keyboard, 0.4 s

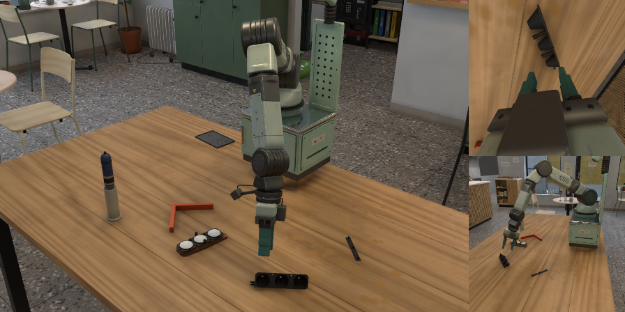R 69 797 1064, -6 94 -33, -20 -33 -92, 46. Camera 883, -1 45 89, 100 1 0

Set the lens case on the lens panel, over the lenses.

> d13 f20 s14 k1 q9 j3
